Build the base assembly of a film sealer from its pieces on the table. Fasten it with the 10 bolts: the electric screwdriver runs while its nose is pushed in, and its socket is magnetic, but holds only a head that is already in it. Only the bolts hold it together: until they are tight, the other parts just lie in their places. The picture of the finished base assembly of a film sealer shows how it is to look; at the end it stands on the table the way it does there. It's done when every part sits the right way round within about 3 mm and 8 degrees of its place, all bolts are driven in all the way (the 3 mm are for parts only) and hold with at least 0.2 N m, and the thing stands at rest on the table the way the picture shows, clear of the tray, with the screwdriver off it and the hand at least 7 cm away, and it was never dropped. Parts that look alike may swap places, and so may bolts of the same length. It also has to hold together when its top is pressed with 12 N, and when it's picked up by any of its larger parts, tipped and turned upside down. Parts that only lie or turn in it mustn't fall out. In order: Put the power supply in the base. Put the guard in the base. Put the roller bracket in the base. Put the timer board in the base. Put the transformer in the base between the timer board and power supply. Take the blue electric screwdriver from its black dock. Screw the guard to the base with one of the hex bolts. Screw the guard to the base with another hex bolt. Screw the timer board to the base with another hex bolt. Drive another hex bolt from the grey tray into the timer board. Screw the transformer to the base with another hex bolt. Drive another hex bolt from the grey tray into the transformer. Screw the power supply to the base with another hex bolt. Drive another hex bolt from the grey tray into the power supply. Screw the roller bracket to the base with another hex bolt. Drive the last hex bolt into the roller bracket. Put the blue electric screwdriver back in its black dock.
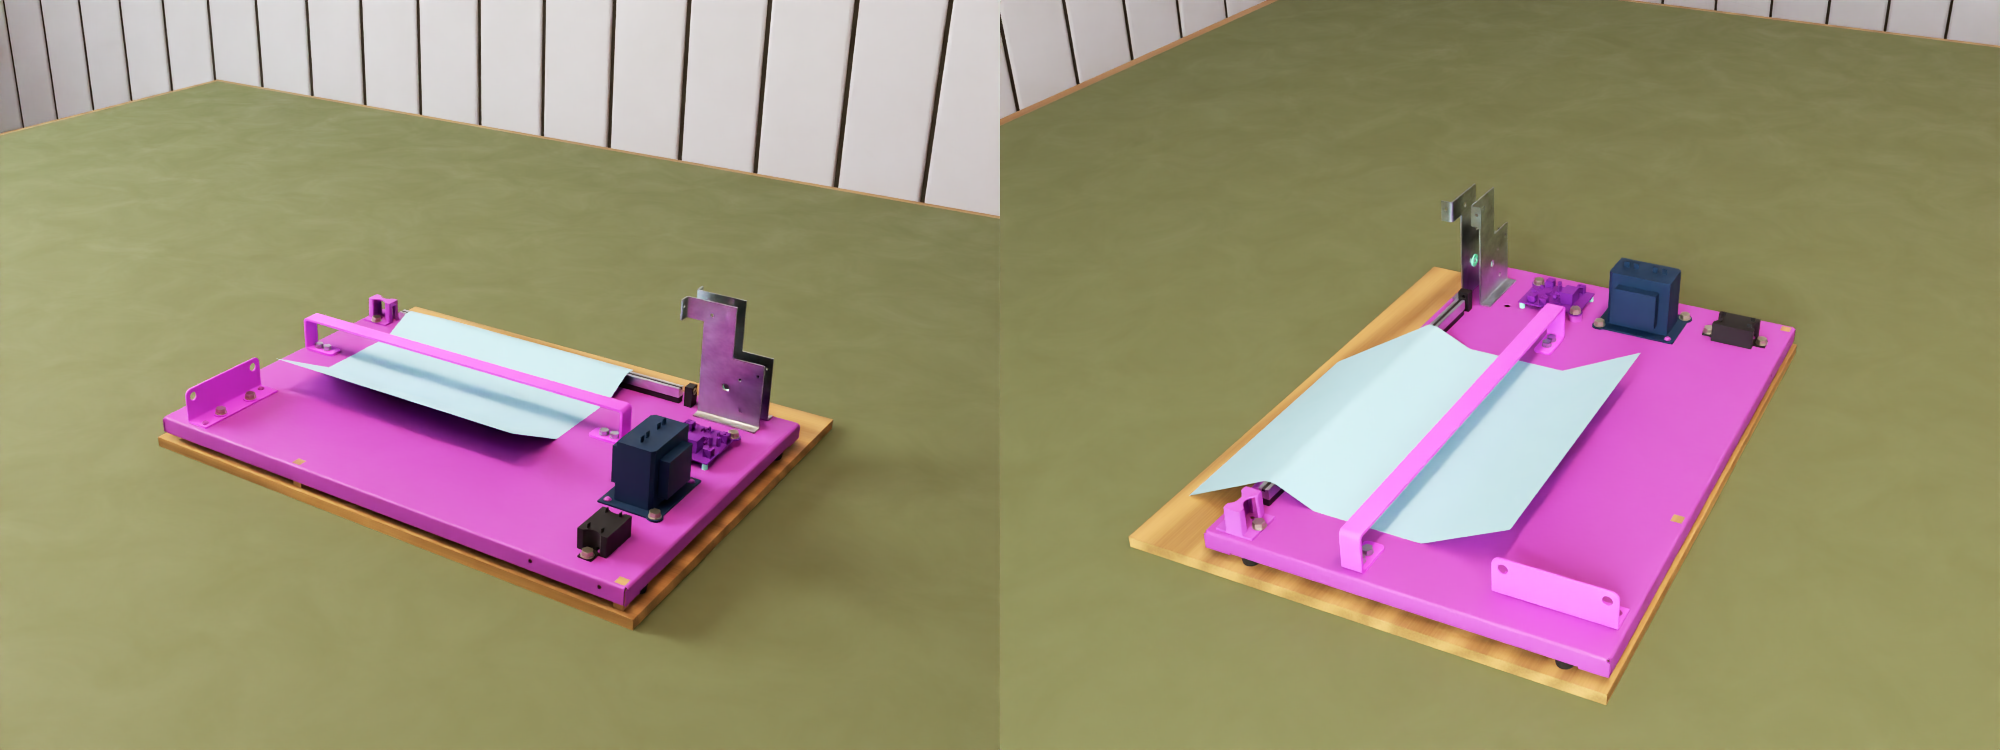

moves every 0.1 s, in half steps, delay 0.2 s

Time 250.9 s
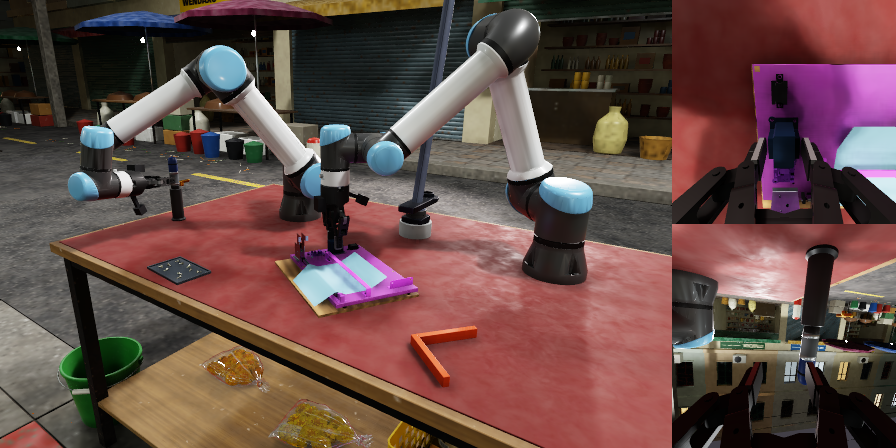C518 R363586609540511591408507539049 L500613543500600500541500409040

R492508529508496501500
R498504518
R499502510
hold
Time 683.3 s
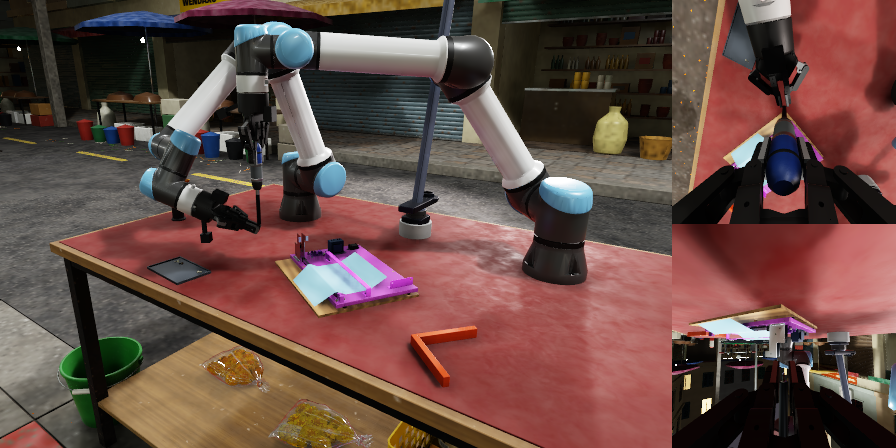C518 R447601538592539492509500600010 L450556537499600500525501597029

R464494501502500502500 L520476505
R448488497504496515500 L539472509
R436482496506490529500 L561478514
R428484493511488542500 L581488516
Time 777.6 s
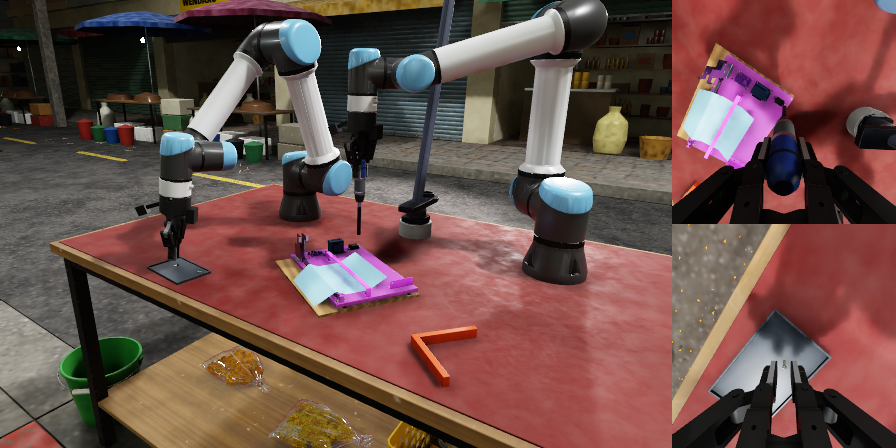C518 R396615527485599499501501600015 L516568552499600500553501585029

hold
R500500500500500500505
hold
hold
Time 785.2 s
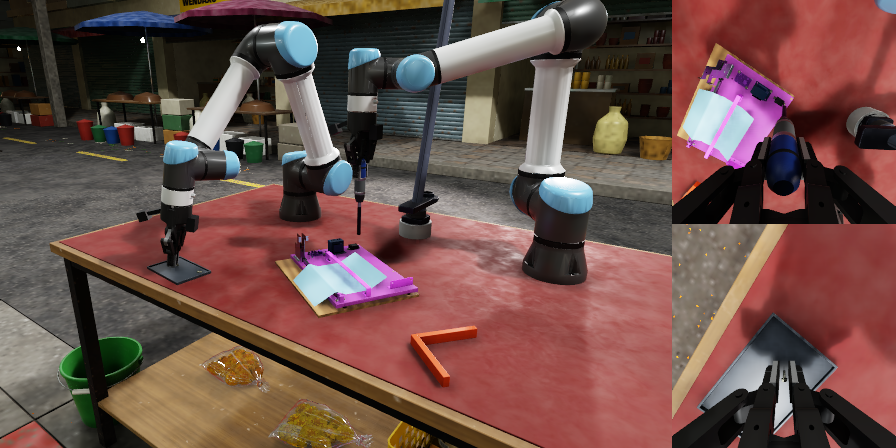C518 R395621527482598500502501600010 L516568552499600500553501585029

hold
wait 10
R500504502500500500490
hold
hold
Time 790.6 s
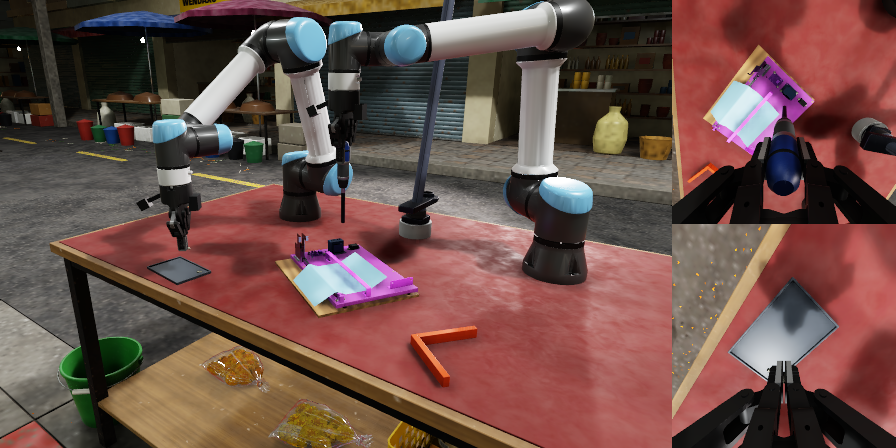C518 R406607521506600499495501600002 L503553534499600500537500593029

R591476447500498439500 L434478419498474502500
R589480447501502442500 L432482419498474500500
R591488447501506442500 L428484416500474500500
R595494448501508444500 L426486416500474502500
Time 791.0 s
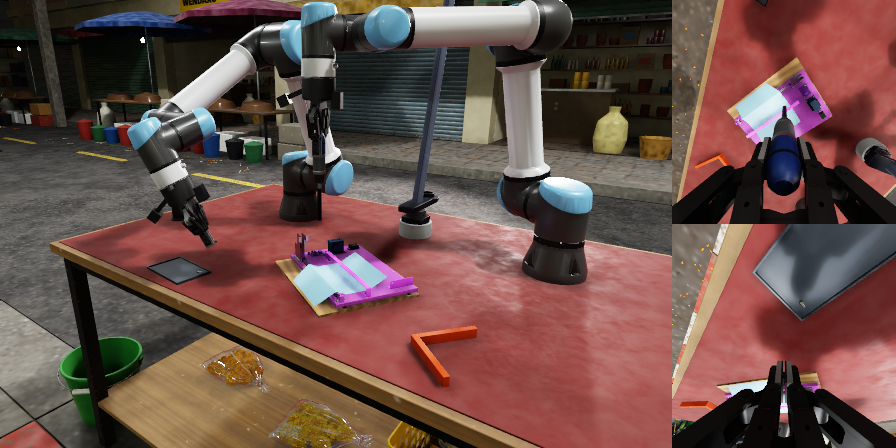C518 R426601510547588501491504600002 L489546516499600500517500598029

R599496450501512446500 L433496423500478502500
R599496454503514448500 L442510432500480500500
R584502460504516454500 L460520452500486500500
R569510467503514462500 L477520475
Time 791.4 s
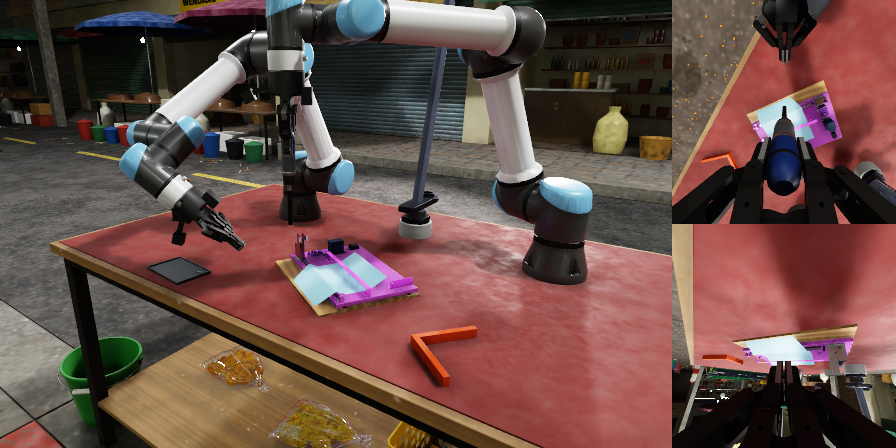C518 R447598499577564499498504600002 L474544498499600500498500600029

R549512478501510474500 L491512493
R534510490502506488500
R519506496 L500498500
hold
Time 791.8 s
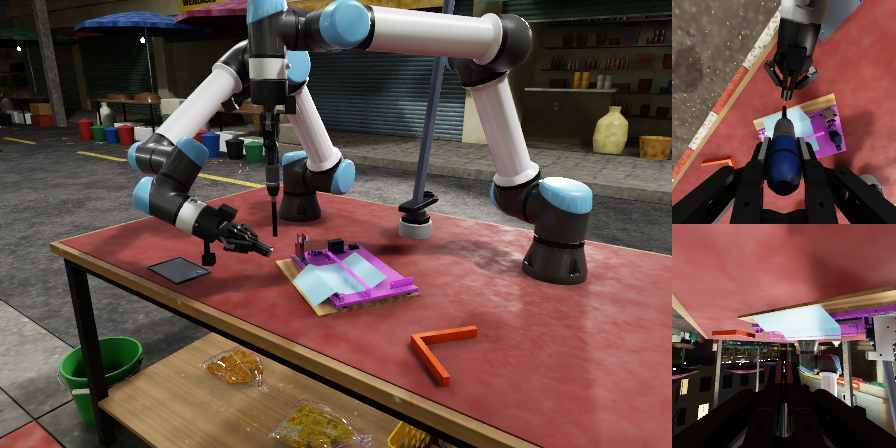C518 R463600492591541492508501600002 L467548491500600500492500600029

hold
hold
R500500500
hold
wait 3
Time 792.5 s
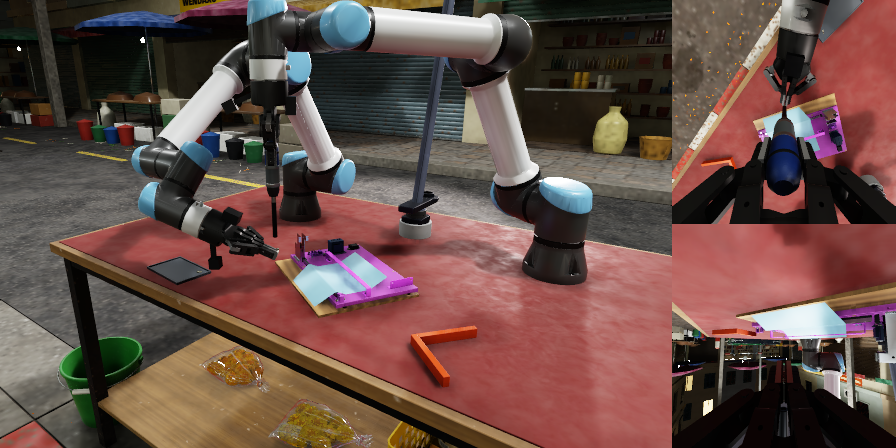C518 R465600492591540491509500600002 L467548491499600500492500600029

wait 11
L502502500
L502508500
L502512500
L504516501
L504518501
L502516500
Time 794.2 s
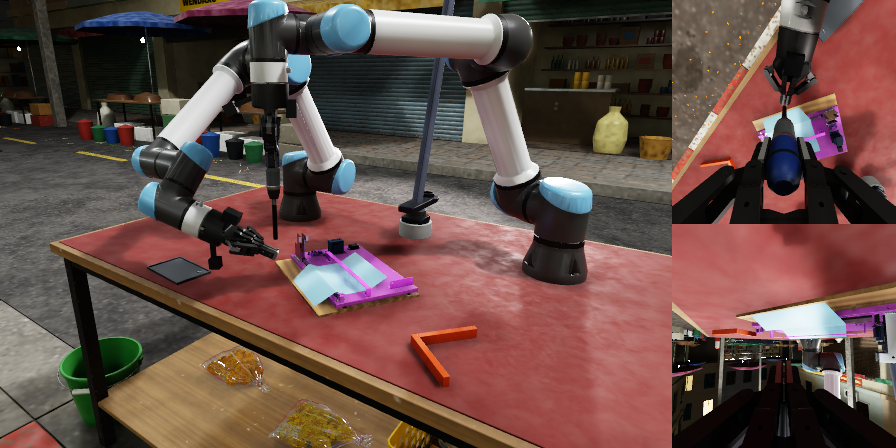C518 R465600492591540491509500600002 L468550491499600500492500600029

L502512500
L500506498
L500502498
hold
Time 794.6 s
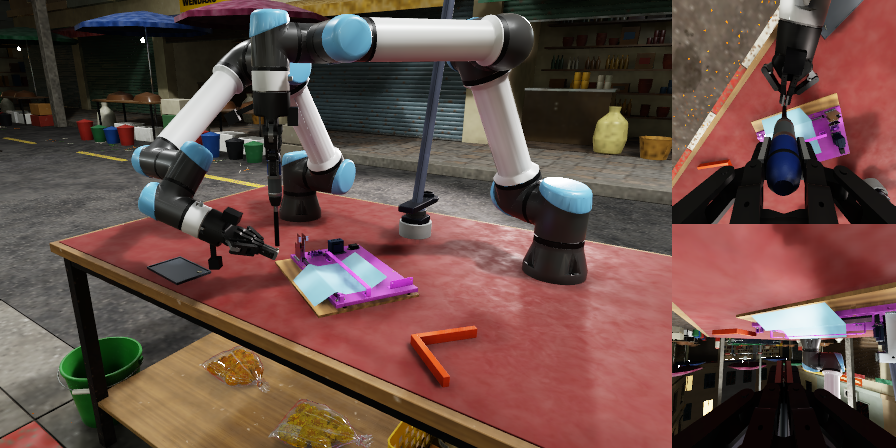C518 R465600492591540491509500600002 L468554491500600500492500600029

hold
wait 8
L498502500
L498506500
L500506502
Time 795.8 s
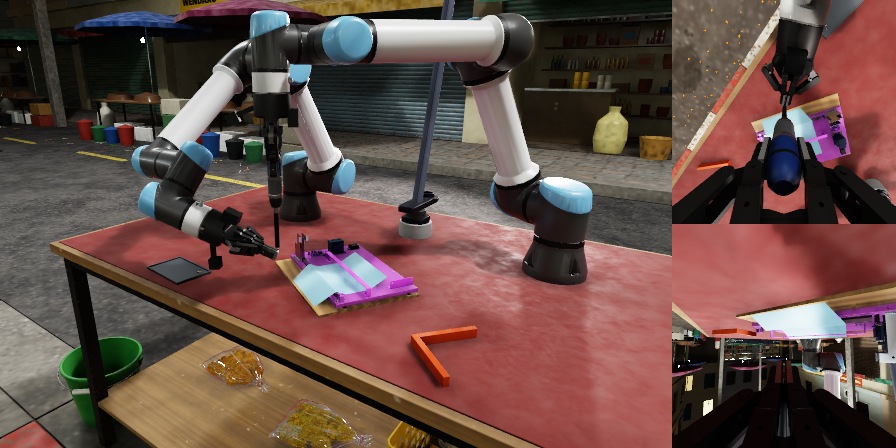C518 R465600492591540491509500600002 L469554491499600500492500600029

hold
L500502500
hold
hold
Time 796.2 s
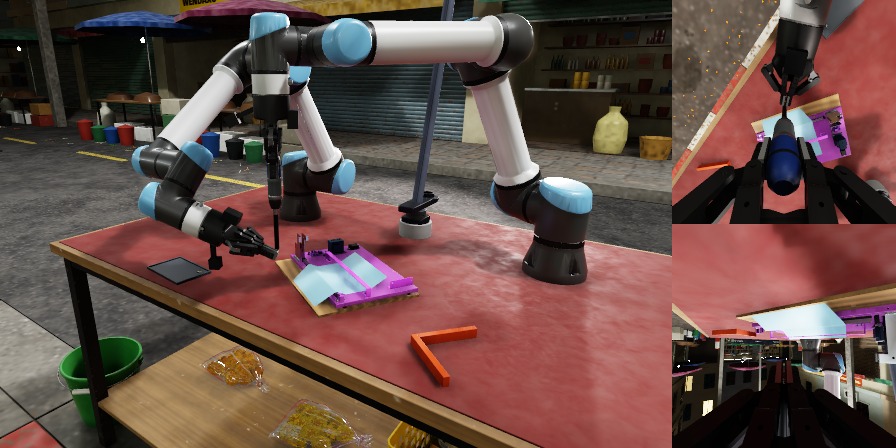C518 R465601492591540491509500600002 L468555491499600499492501600029

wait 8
L500498500
L500496500
L500494500
hold
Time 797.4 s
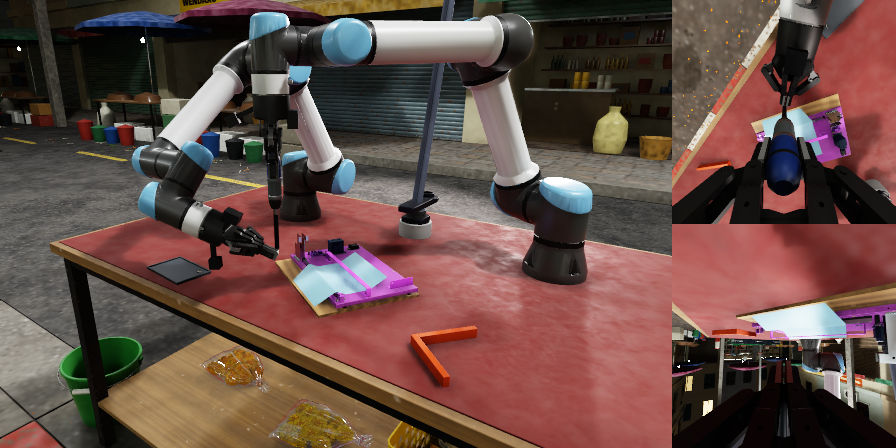C518 R465601492591540491509500600002 L468555491500600500492500600029

R500500500
L500496500
hold
hold
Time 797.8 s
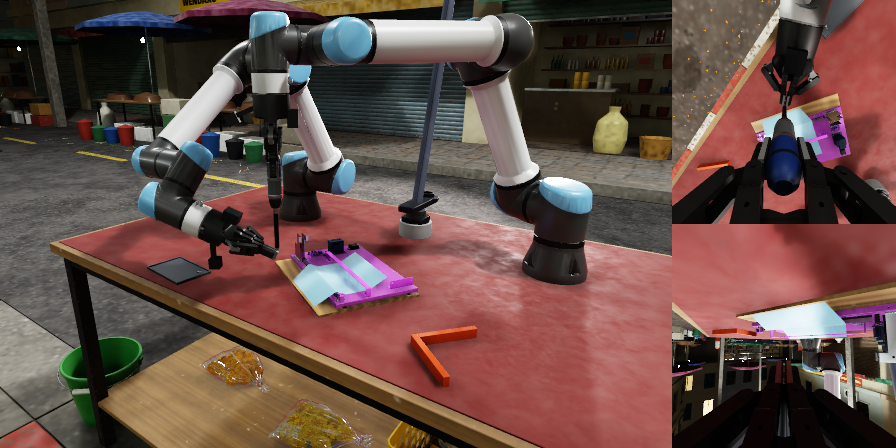C518 R465600492591540491509500600002 L468554491500600500492500600029

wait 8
L502500500
hold
L500498500
hold
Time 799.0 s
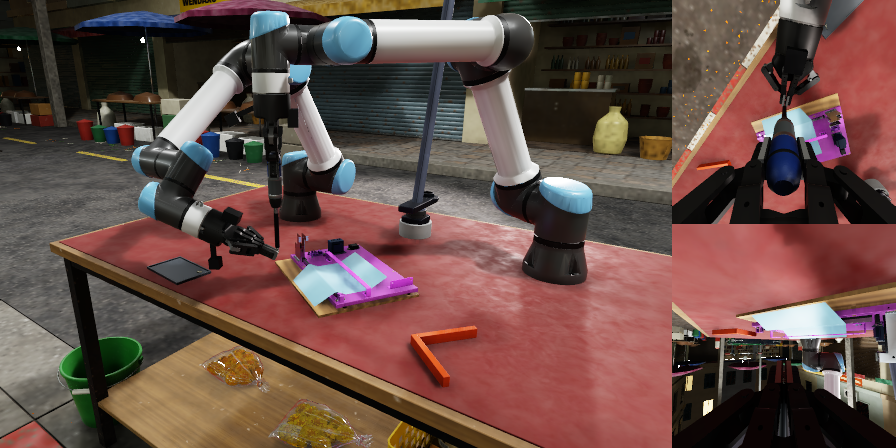C518 R465600492591540491509500600002 L469554491499600500492500600029

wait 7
L500500500
L500504500
L502504500
L502502500
hold
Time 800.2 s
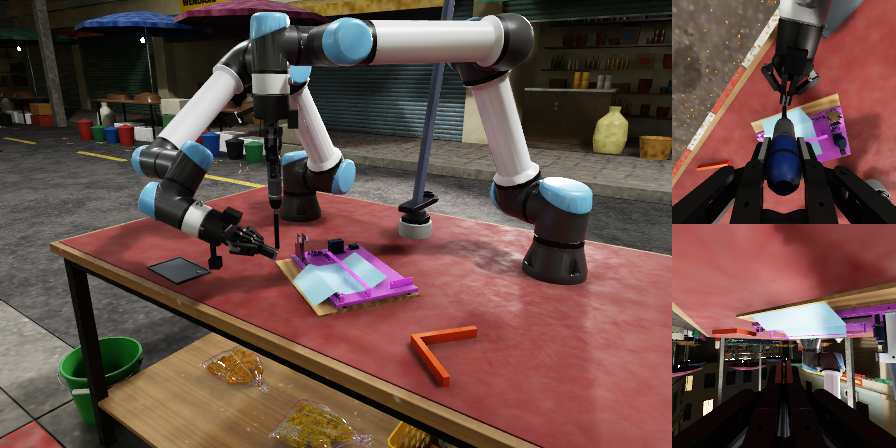C518 R465600492591540491509500600002 L469555491500600500492500600029

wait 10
R500500500500500500514
R500502500500500500504
hold
hold
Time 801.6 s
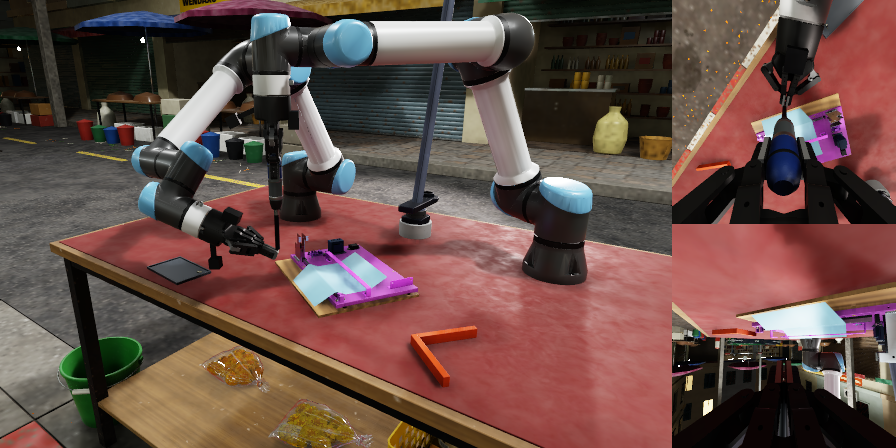C518 R465600492591540491509500600007 L469555491499600500492500600029

R498500500
hold
hold
hold
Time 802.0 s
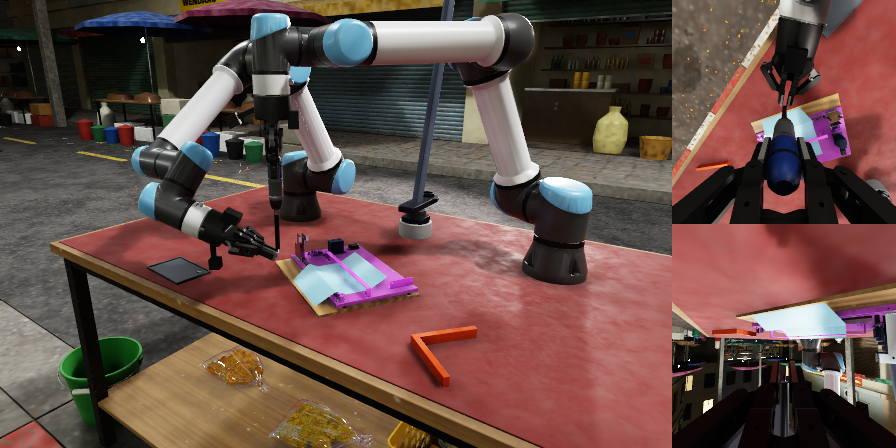C518 R465601492591540491509500600010 L469555491499600500492500600029

hold
hold
hold
hold
hold
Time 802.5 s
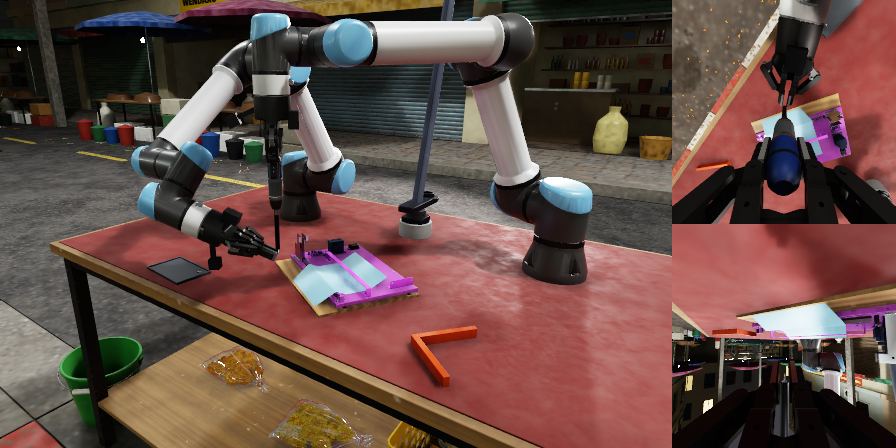C518 R465601492591540491509500600010 L469555491499600500492500600029

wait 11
R492502501 L500494500
R484502502 L502488500
R474502501 L514478500
R470500500498498502500 L532472500
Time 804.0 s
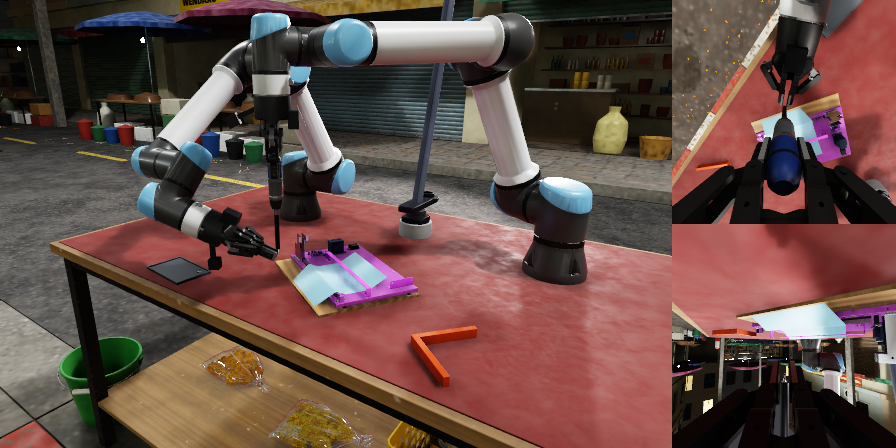C518 R464601492591540491509500600010 L469555491499600500492500600029

R469496506489492505500 L559474497500496500500
R469490508479486509500 L581484496500492500500
R469486508464476514500 L595498498500490500500
R473486509453468518500 L603508501498490500500
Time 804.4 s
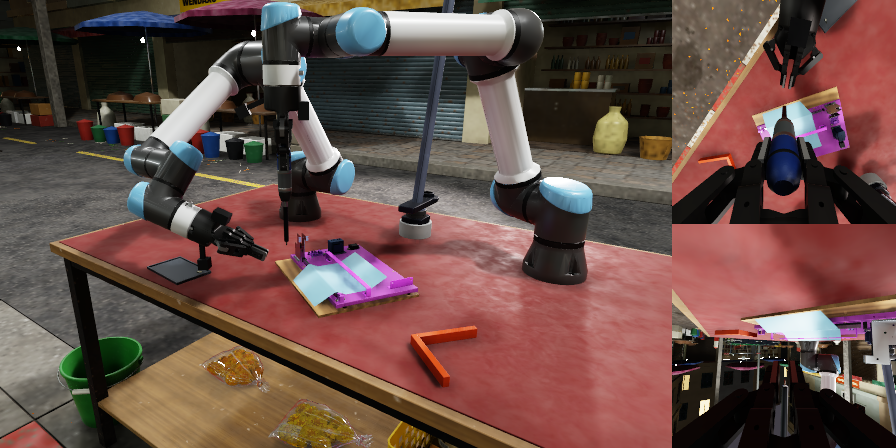C518 R458601492591541492507504600010 L476550491499600500491500600029

R472490511451464520500 L607510500498490498500
R472492513451464520500 L607510500500488498500
R470492514453462520500 L605518499500488498500
R470494514453460520503 L603528499500490498500
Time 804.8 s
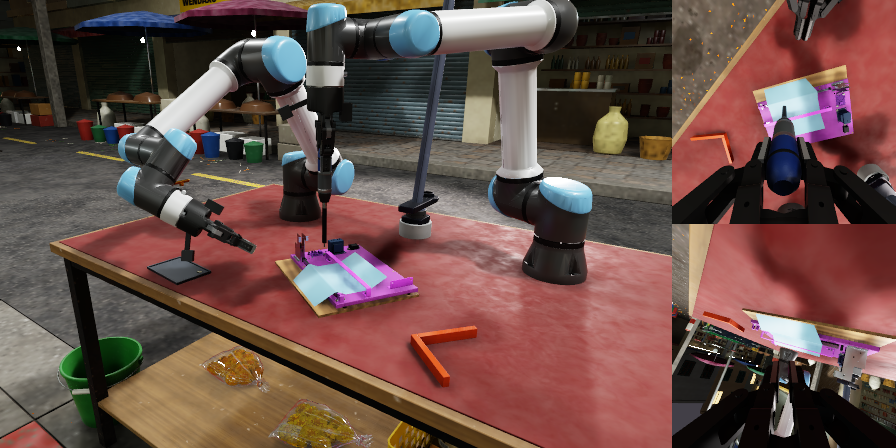C518 R451598494586550497483535592010 L498551491499600499484501599029

R470498516453458520500 L603536499500490498500
R471500519457458521500 L597540498500490500500
R471502519459458519500 L579546498498490498500
R473502519459456519500 L557548497498492498500
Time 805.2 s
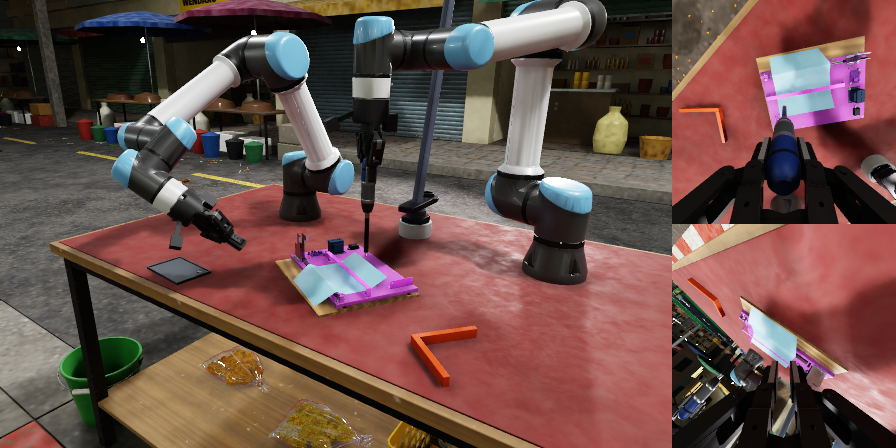C518 R445597498578562501452560564013 L521558491499600500475500597029

R473504519459456519500 L531540498500496498500
R473504519461456519500 L510526499
R471504519463454519500 L502514498
R472504517465452520500
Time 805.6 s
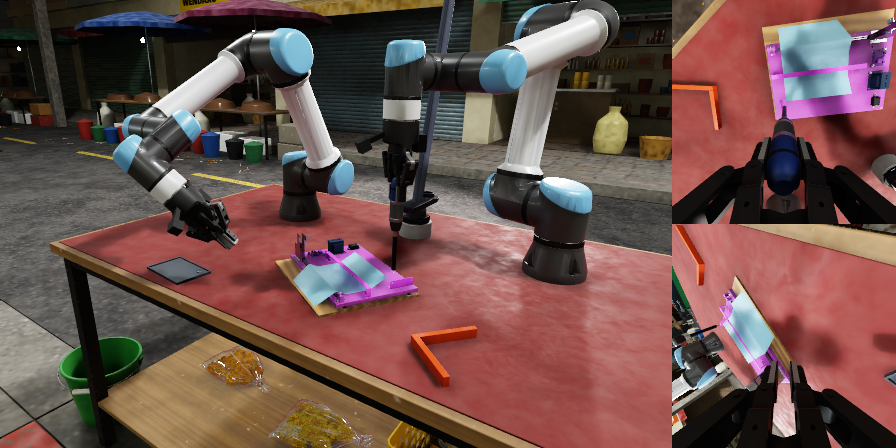C518 R439597502568573503428566524013 L534568490499600499470500595029

R474508517469452520500 L500498500
R473512519469450520500
R473510519471450519500
R471510519473450519500
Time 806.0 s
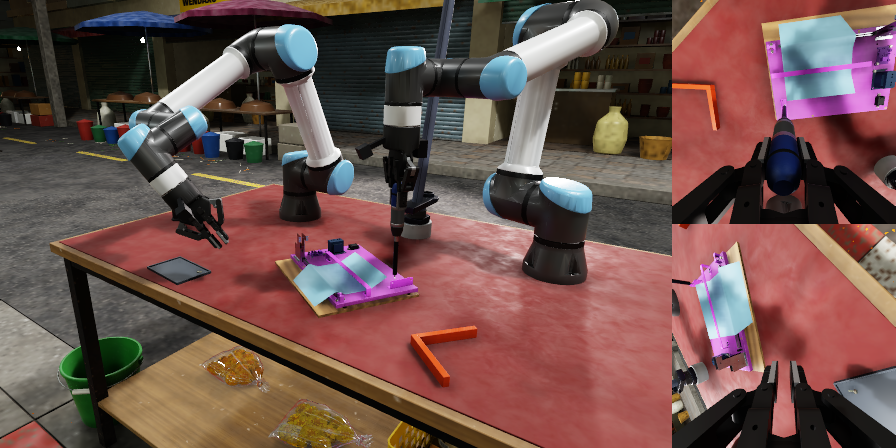C518 R432599506555583505419555479013 L535570490500600499470500595029

R474510517473450521500
R476512515475450521500
R478514515479450520500
R478518517481448520500
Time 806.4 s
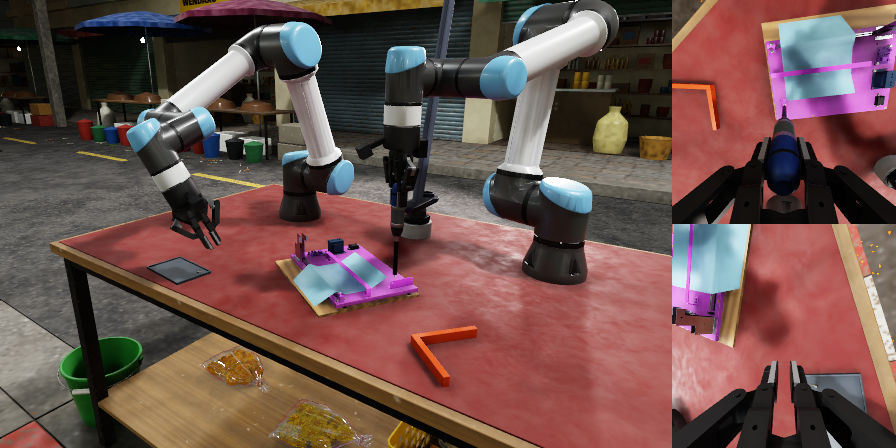C518 R426601510541591505429535439013 L535570490499600499470500595029

R478518515483448522500
R478522515483448522500
R482524514485448522500
R484524514489450521500
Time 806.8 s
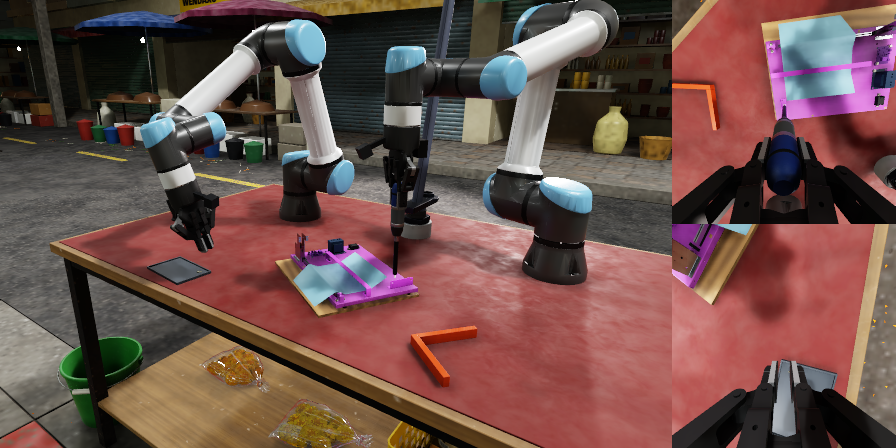C518 R421605513525597504456515412013 L535570490499600499470500595029

R487526510491450521500
R489530509493452521500
R493528505496464518500
R498522502497478510500
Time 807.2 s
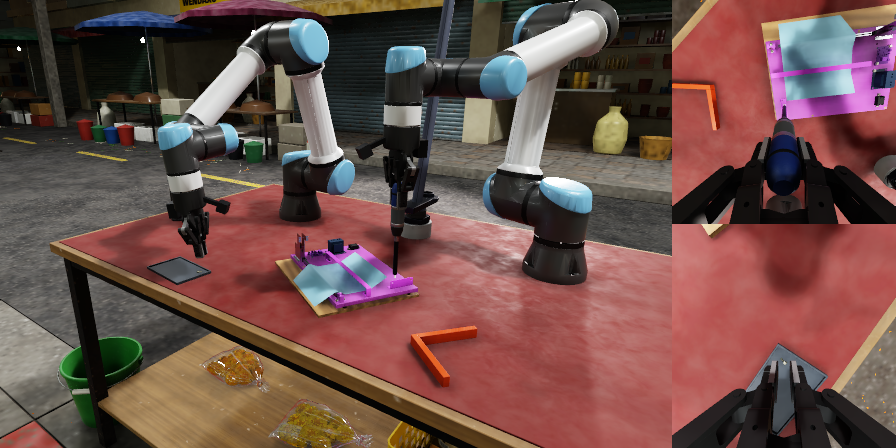C518 R417610516509600501492502400013 L535570490499600499470500595029

R500516500
R498510500500498502500
hold
hold
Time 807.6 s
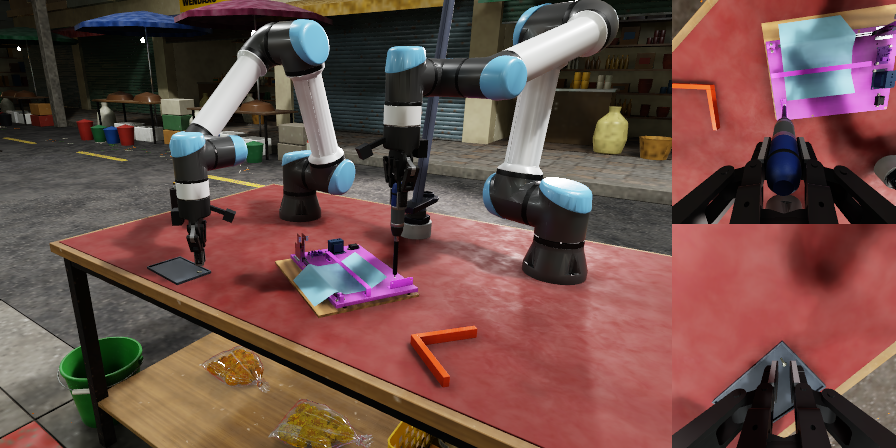C518 R416615517501600500511500401013 L535570490499600499470500595029

hold
hold
hold
hold
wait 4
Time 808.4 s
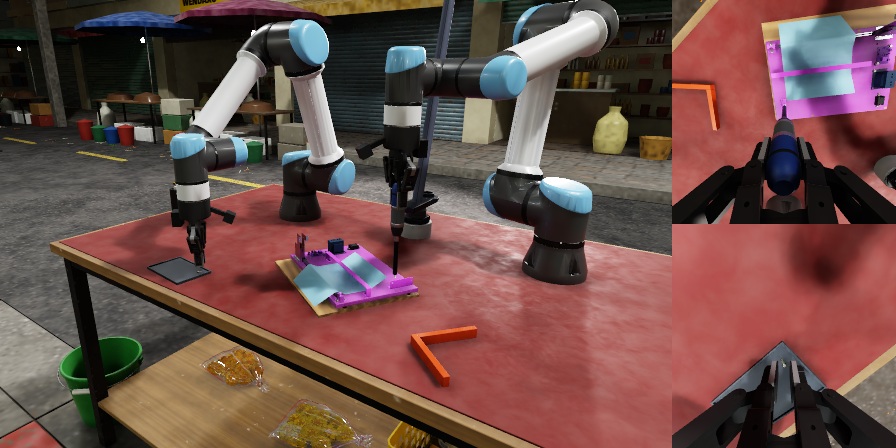C518 R416616517500600500511500401013 L535570490499600499470500595029

hold
hold
hold
hold
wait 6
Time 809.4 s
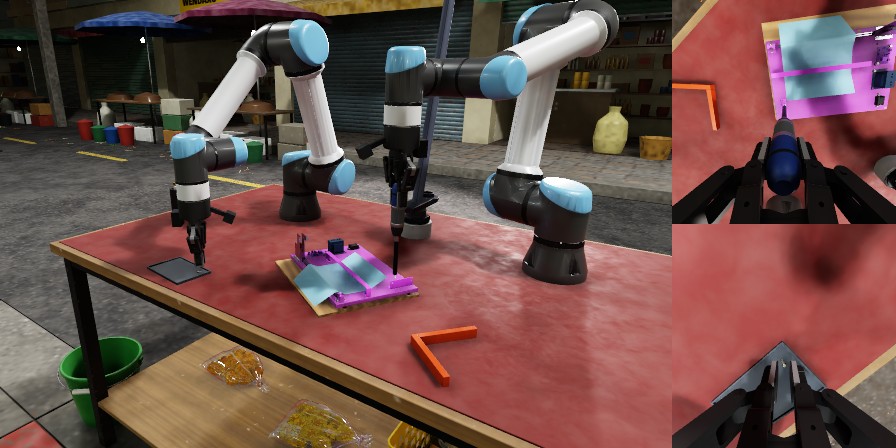C518 R416616517500600500511500401013 L535570490499600499470500595029

hold
hold
hold
hold
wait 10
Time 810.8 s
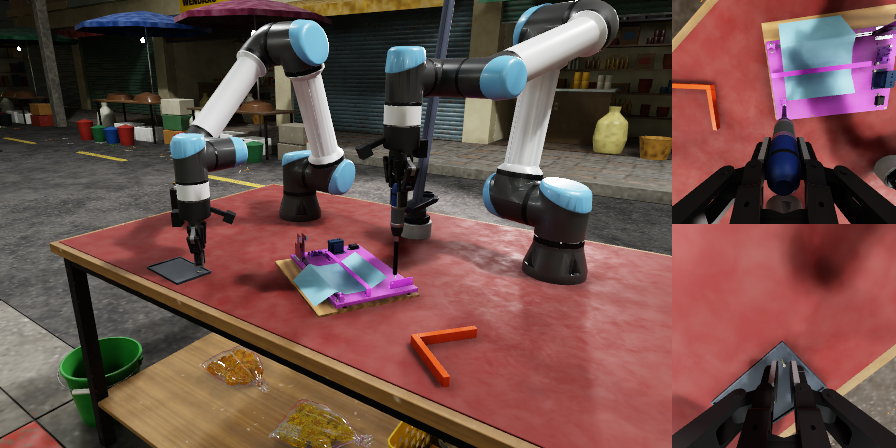C518 R416616517500600500511500401013 L535570490499600499470500595029

hold
hold
hold
hold
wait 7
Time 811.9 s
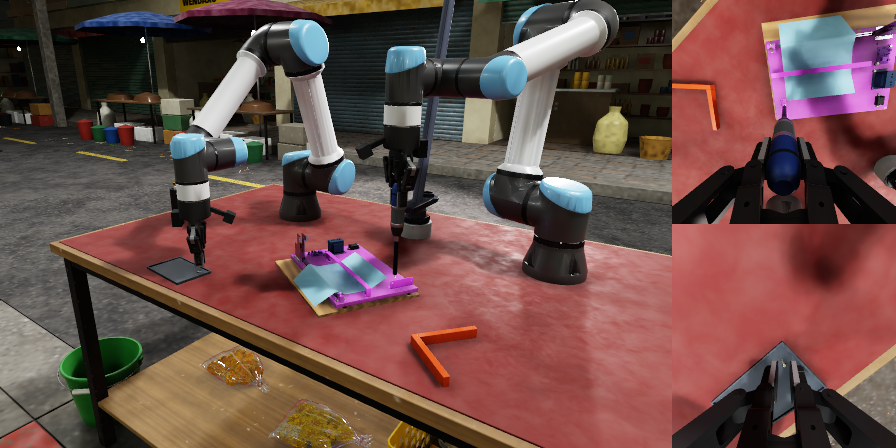C518 R416616517500600500511500401013 L535570490499600499470500595029

hold
hold
hold
hold
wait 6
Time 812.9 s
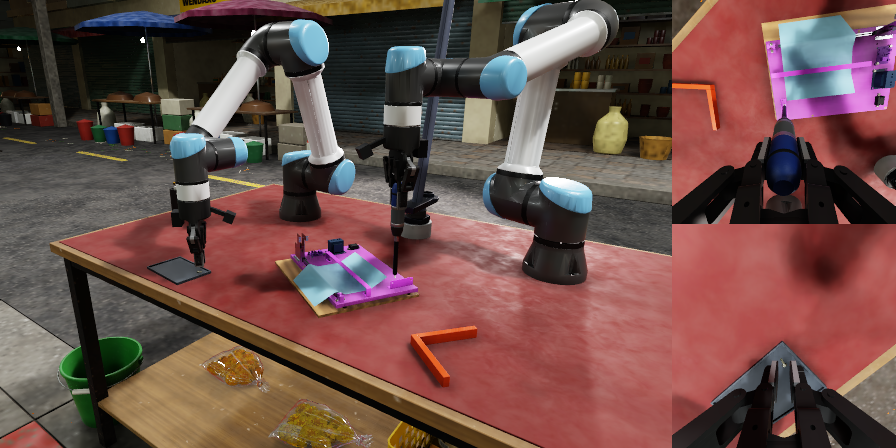C518 R416616517500600500511500401013 L535570490499600499470500595029

hold
hold
hold
hold
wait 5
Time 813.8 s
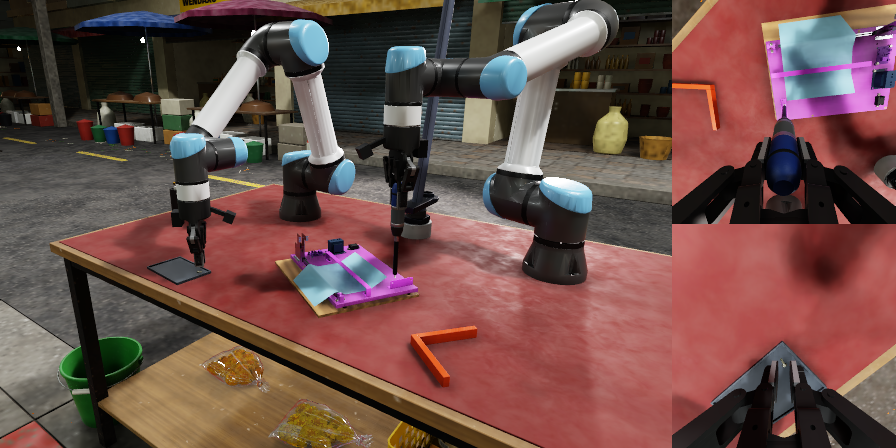C518 R416616517500600500511500401013 L535570490499600499470500595029

hold
hold
hold
hold
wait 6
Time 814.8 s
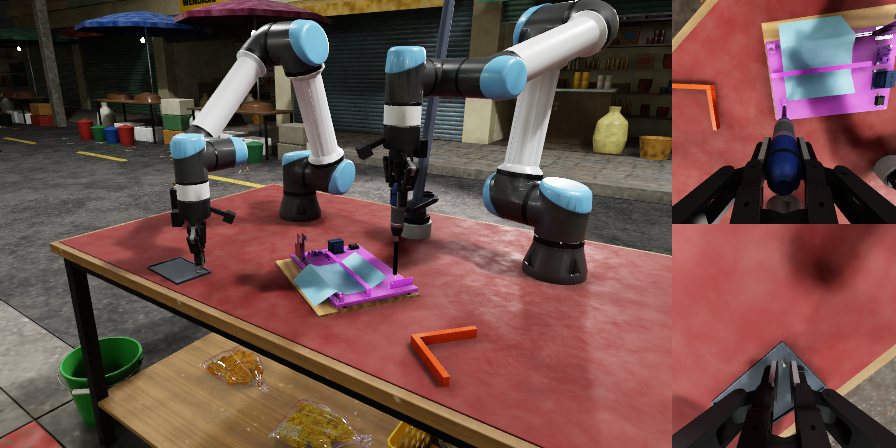C518 R416616517500600500511500401013 L535570490499600499470500595029

hold
hold
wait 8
R500500502500502500504 L500500500
R498500504500506500500 L500504502
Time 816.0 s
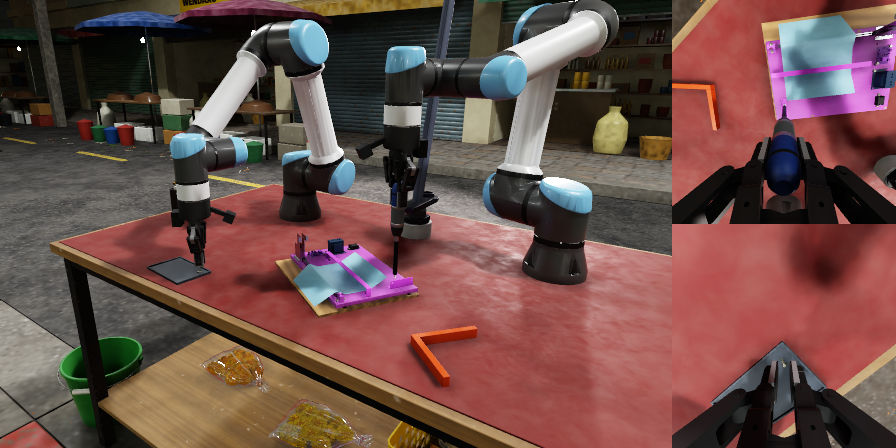C518 R416616517500600500511500401013 L535570490499600499470500595029

R494502503500512500500 L500510502
R492506501500520500500 L500514502
R490510499500524500500 L502514500
R490514499500522500500 L502512500
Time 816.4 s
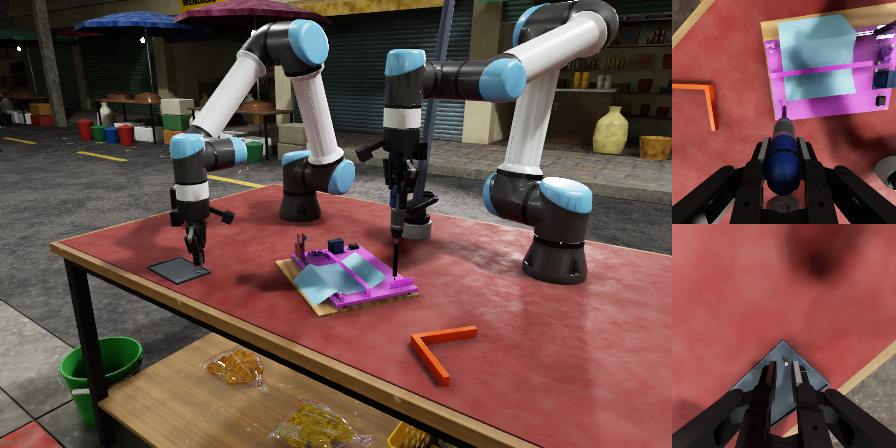C518 R415616517500600500505500400017 L535571490500600499470500595029

R492514499500518500500 L502508500
R494512501500510500500 L500504500
R496510501500504500500 L500502500
R500510502
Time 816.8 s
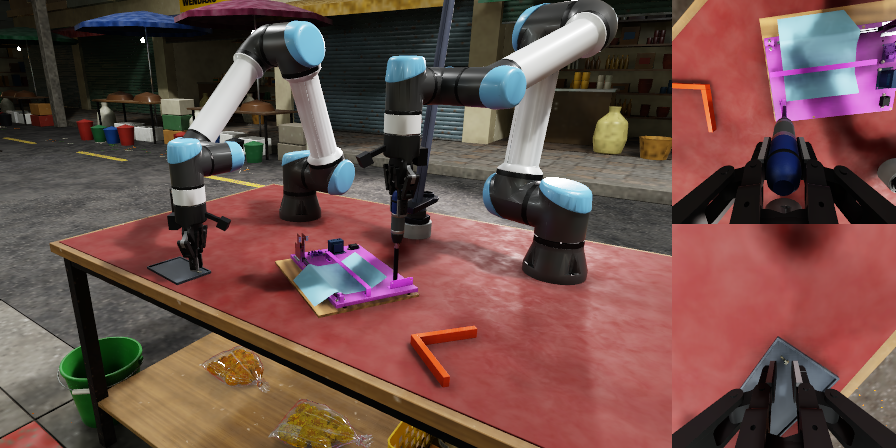C518 R413619517501600500489500401017 L535574491500600499470500595029

hold
R500504500
hold
hold
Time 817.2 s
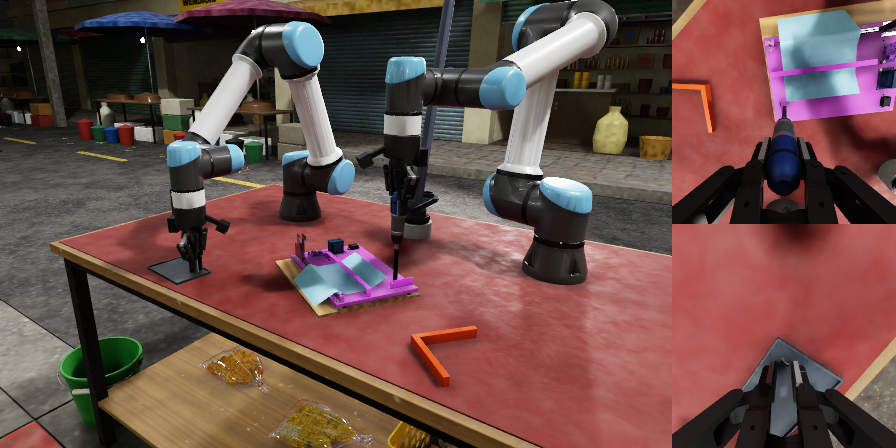C518 R413620518501600500488500401017 L535574491499600499470500595029

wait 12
L500498498
hold
hold
hold
hold
hold
hold
hold
hold
hold
hold
hold
R500500500500500500483 L500500500
L500502500
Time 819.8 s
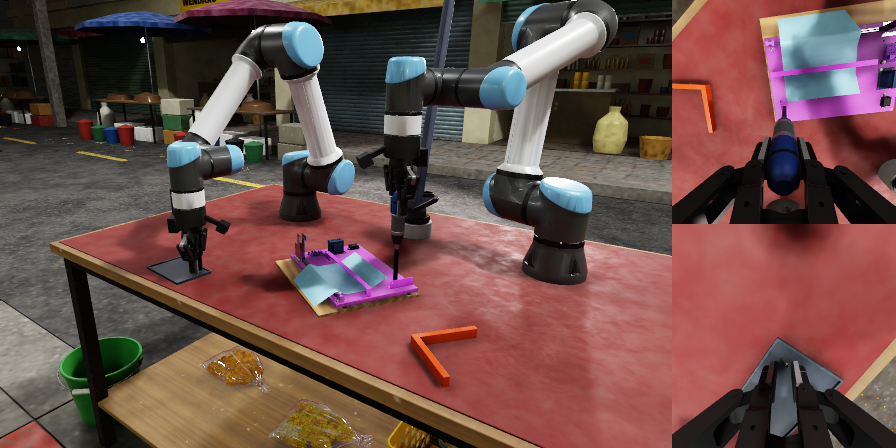C518 R413621517501600500488500401017 L535574490500600499470500595029

L500504502
hold
hold
hold
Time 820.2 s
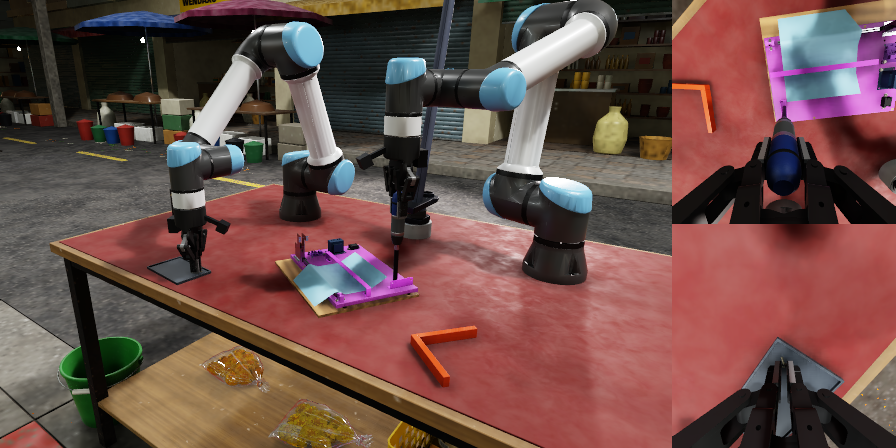C518 R413621517501600500488500401006 L535575490499600499470500595029

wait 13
L500500498
hold
hold
hold
